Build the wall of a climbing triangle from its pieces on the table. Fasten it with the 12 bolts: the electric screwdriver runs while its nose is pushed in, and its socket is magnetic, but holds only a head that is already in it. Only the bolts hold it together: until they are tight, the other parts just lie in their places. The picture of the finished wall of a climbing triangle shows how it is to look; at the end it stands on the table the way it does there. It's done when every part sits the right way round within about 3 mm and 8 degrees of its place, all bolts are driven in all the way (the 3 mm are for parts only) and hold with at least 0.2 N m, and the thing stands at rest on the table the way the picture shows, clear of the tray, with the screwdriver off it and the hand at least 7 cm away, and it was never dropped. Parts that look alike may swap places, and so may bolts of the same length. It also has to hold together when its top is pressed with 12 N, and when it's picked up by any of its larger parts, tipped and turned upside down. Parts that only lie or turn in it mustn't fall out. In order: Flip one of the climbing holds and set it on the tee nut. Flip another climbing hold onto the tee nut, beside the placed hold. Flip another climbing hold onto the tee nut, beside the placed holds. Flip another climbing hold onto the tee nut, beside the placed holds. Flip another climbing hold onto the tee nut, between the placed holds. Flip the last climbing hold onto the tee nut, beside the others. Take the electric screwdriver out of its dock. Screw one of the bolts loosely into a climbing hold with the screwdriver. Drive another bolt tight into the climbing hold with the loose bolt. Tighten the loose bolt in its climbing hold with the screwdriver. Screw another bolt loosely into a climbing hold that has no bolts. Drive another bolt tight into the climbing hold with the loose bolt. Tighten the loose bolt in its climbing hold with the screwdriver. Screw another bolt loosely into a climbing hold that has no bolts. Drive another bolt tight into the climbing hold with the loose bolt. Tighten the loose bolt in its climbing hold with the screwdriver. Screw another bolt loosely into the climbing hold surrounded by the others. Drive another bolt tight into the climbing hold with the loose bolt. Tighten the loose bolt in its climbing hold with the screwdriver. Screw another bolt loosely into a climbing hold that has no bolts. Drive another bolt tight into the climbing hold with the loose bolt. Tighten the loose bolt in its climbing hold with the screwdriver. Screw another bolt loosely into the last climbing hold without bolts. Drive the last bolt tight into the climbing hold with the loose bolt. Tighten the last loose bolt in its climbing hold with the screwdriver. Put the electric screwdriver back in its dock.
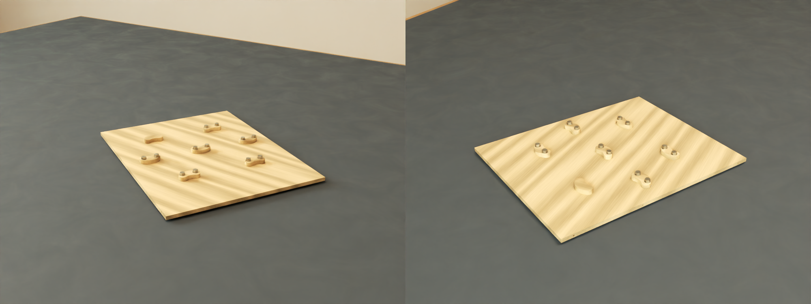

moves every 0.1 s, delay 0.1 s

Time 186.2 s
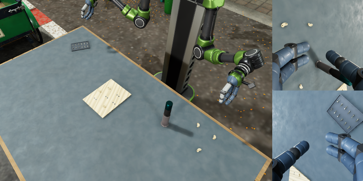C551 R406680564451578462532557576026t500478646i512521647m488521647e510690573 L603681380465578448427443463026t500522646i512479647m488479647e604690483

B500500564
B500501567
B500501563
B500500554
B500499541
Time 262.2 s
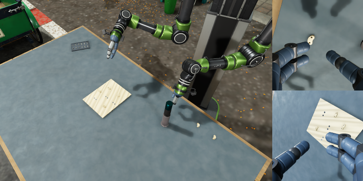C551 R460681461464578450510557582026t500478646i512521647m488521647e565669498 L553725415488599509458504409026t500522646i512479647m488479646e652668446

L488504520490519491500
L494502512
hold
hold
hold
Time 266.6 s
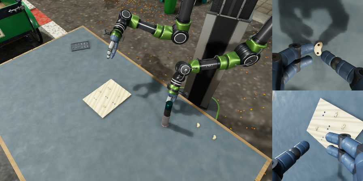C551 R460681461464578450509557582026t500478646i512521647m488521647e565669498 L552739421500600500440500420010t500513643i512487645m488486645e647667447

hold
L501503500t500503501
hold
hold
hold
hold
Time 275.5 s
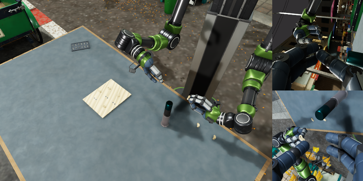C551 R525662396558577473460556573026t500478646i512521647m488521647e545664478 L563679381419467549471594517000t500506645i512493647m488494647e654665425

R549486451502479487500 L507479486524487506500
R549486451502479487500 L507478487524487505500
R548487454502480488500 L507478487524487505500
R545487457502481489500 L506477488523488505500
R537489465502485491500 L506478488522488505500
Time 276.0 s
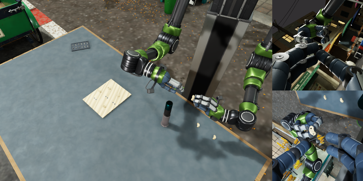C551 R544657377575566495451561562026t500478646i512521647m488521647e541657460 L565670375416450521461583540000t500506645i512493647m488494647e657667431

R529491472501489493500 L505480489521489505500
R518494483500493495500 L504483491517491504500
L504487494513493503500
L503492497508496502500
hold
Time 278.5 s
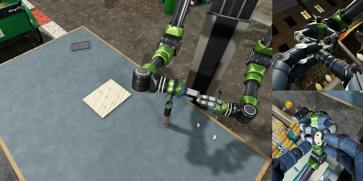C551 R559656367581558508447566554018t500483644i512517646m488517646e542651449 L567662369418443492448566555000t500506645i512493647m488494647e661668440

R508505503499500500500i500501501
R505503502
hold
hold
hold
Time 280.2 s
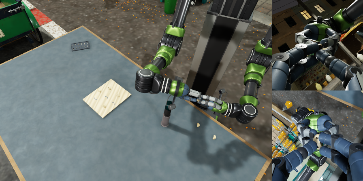C551 R561658368581558508447566553001t500492644i512510646m488509646e544653450 L567662369418443491448566555000t500506645i512493647m488494647e661668440

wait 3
Rm500498499
Rt500503499i500497499m500497499
Rt500504499i500496499
Rt500504498i500495498m500496499
hold
Rt500504498
Ri500497499m500497499
Rt500499500i500501500m500500499 Lt500493496
Rt500493502i500506501m500506501
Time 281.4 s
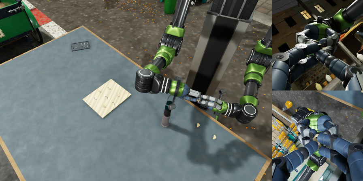C551 R561657368581558508447566553000t500492644i512508645m488508646e544653450 L567662369418443491448566555000t500506645i512493647m488494647e661668440

Rt500490502i500509501m500509501
Rt500489502i500509501
Rt500492501i500505501
Rt500497500
Rt500500499
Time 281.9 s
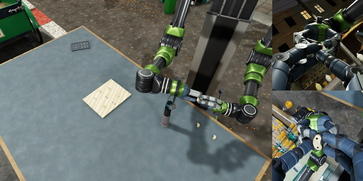C551 R561658368581558508447566553018t500482646i512517646m488516646e544653450 L567662369418443492448566555000t500506645i512493647m488494647e661668439

Rt500501500
R499498501
R498497502t500504501i500494500m500495500
Rt500505500
Rt500505500i500494500m500495500
R500499501t500506500i500494500m500495500
Rt500505500i500494500m500495500
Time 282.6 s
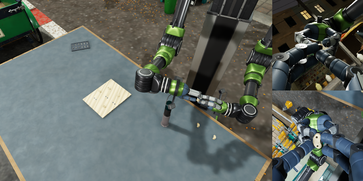C551 R561657368581558508447566553010t500486646i512512647m488513647e544653450 L567662369418443492448566555000t500506645i512493647m488494647e661668439

Rt500505500i500494500m500495500
Rt500506500i500498499m500495500
Rt500502499i500497498m500499499
Rt500505498i500494498m500496499
Rt500507496i500492497m500494497
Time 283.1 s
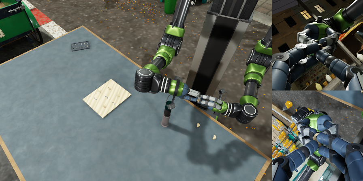C551 R560657368581558508447566553000t500493646i512508647m488508647e544653450 L567662369418443491448566555000t500506645i512493647m488494647e661668440

Rt500508496i500491497m500493497
hold
hold
hold
hold
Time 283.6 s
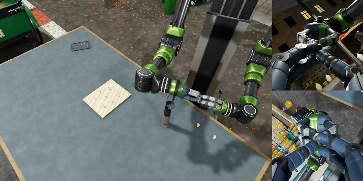C551 R560657368581558508447566554000t500492645i512507647m488507647e544653450 L567662369418443491448566555000t500506645i512493647m488493647e661668440

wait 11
Lt500495497i500505497m500505497
Lt500502500i500498499m500498499
Lt500511501i500491500m500490500
Lt500514501i500488500m500488500
Lt500514501
Lt500507500
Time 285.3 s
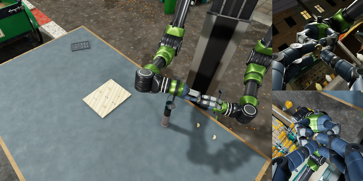C551 R561657368581558508447566553000t500492645i512507647m488507647e544653450 L567662369418443492448566555014t500516645i512485646m488485646e661668439

Lt500502500
hold
R498499502 L504502501t500501500i500498500m500498500
R494498502501501501500 L510506502t500502500
R485500505502504502500 L514510502498501497500
R475503510503507503500 L514513500496502493500
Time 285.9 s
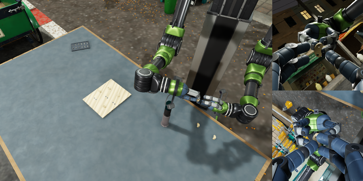C551 R560657368581558508447566554000t500492645i512507647m488507647e543653450 L569663369418443492448566555025t500522645i512480646m488480646e661669440

R464509517505512505500 L514517498492504486500
R453515523507516507500 L516522497488507479500
R446520527509519509500 L518528496485510471500
R443523529510521510500 L521532494482512466500
R443524529511522510500 L523536493481512463500
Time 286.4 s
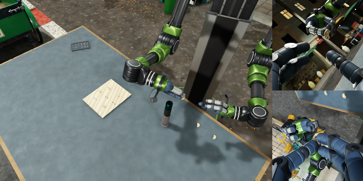C551 R544662375576564498454557568000t500492645i512507647m488507647e541656457 L574671368407463505470582548026t500522645i512479646m488480646e662668438

R444523529511522511500 L524537492480512461500
R445522529511522511500 L524537493479513460500
R444522530511522511500 L523537494479513460500
R444524530511522511500 L523537494479513460500
R443525529510522511500 L522537495479513460500
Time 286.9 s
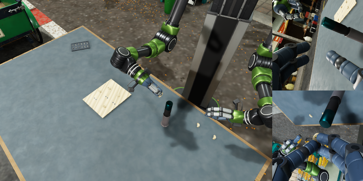C551 R521671386565575487471540587000t500492645i512507647m488507647e539659468 L583688366405517524523594523026t500522645i512479646m488480646e660667430

R444525529510522511500 L522537495479513460500
R444525530510522510500 L521538495479513460500
R445524530510521510500 L520538496479513460500
R446525529510521510500 L520538496479514460500
R448525528510520510500 L520539497479514460500
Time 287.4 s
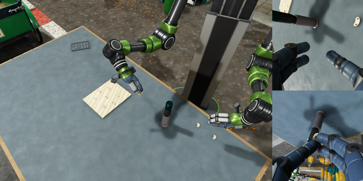C551 R499682397550585481493525597000t500492645i512507647m488507647e537661475 L592705364432569526569572491026t500522645i512479646m488480646e656666427

R449525527510520510500 L520539497478514461500
R450524526510520510500 L520539498479513462500
R451523526510519510500 L519537499479513463500
R452522525510519510500 L517533499482511467500
R452521524509519510500 L514527500485509473500
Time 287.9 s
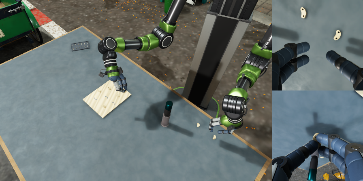C551 R479692408534592482517513598000t500492645i512507647m488507647e536662479 L601721362479597511590523463026t500522645i512479646m488480646e651666429

R453521524509518510500 L510518499489506482500
R454520523509518509500 L506510500494504490500
R455519523509518509500 L504504500497502495500
R455519522508517509500
R456518521508517509500
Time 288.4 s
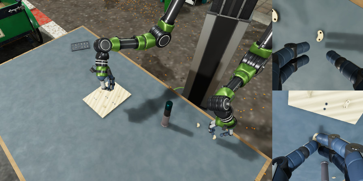C551 R460700417520597487540504592000t500492645i512507647m488507647e533661480 L604727361500600500589500455026t500522645i512479646m488480646e649666431

R458518520508517509500
R460517520508516508500
R463516519507515508500
R464515518507515508500
R466515517507514508500
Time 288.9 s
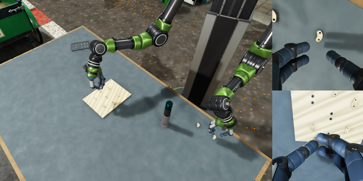C551 R443707425508600494558500581000t500492645i512507647m488507647e528659480 L604727361500600500589500455026t500522645i512479646m488480646e649666431

R470513515506512507500
R476509512504509505500
R485506509503506504500
R492503505
hold
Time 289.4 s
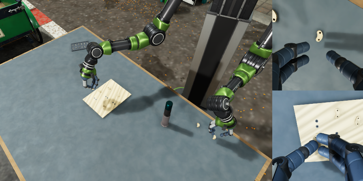C551 R433712430501600500569499573000t500492645i512507647m488507647e524657479 L604727361500600500589500455026t500522645i512479646m488480646e649666431

hold
hold
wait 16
R501502500
R502510500
R502521500
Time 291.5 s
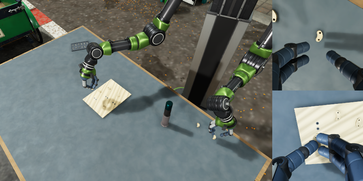C551 R432713430500600501569499572000t500492645i512507647m488507647e524656479 L604727361500600500589500455026t500522645i512479646m488480646e649666431

R503535500
R503544500
R504549500500500500500
R504547500
R504539500
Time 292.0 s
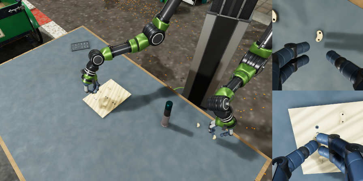C551 R433726430500600501569499572000t500492645i512507647m488507647e523656478 L604727361500600500589500455026t500522645i512479646m488480646e649666431

R504529501
R503518501
R502511501
hold
R501502501t500507497i500493497m500495498
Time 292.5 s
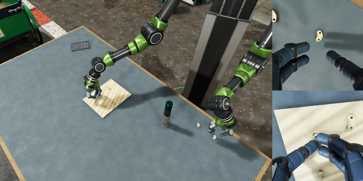C551 R433737430500600501569499572000t500492645i512507647m488507647e521654477 L604727361500600500589500455026t500522645i512479646m488480646e649666431

Rt500500498i500500498m500500498
Rt500492500i500507499m500507500
Rt500489501i500511500m500510501
R501499500m500510501
hold
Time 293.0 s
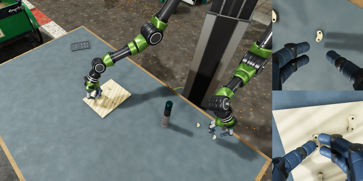C551 R433738430500600501569499572008t500487645i512511646m488512646e520654477 L604727361500600500589500455026t500522645i512479646m488480646e649666431

Rt500498500
Rm500501500
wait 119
L501501501
L502507502500501500500t500497499i500503499m500502499
L504515504500503500500t500494498i500504499m500504499
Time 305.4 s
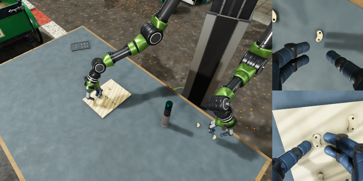C551 R433738430500600501569499572019t500481646i512518647m488518647e520654477 L604727361500600500589500455026t500522645i512479646m488480646e649666431

L506525506500504500500t500492498i500506499m500505499
L507532507500505501500t500496499i500503499m500503499
L506532506500504501500t500496499i500504499m500504499
L504529504t500496499i500504499m500504499
L502520502
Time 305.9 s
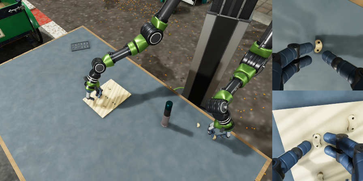C551 R433738430500600501569499572019t500481646i512518647m488518647e520654477 L606737363500600500587500450013t500515643i512485645m488485645e650666433

L501513501500501500500t500505503i500496502m500497502
L501507501t500506503
hold
hold
Lt500496500i500504500m500504500
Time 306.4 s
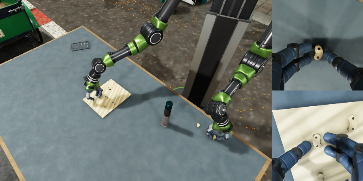C551 R433738430500600501569499572019t500481646i512518647m488518647e520654477 L606742364500600500586500449018t500518645i512482647m488483646e650666432

Lt500495500i500505500m500505500
Lt500495500i500505500
Lt500495500i500505500m500505500
Lt500495500i500505500m500505500
Lt500494500i500505500m500505500
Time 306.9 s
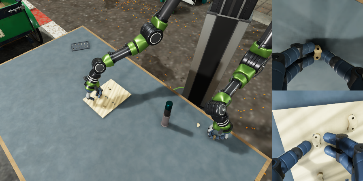C551 R433738430500600501569499572019t500481646i512518647m488518647e520654477 L606742364500600500586500449008t500514646i512488647m488488647e650666432

Lt500498499i500501499m500501499
Lt500495497i500503498m500503498
Lt500494497i500504498m500504498
L501500500t500493497
L501499500i500504499m500504499
L501499500t500497499
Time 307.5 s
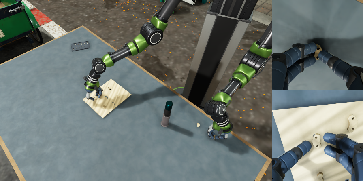C551 R433738430500600501569499572019t500481646i512518647m488518647e520654477 L606741364500600500586500449002t500509644i512490646m488491646e650666432

L501499500t500498499i500503499m500503499
L501498500t500497499i500503499m500503499
Lt500496499i500504499m500503499
Lt500495498i500504498m500504498
hold
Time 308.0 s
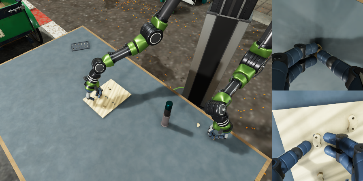C551 R433738430500600501569499572019t500481646i512518647m488518647e520654477 L606741363500600500586500449000t500508644i512492646m488492646e650666432

hold
hold
hold
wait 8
L501497501
L502491501
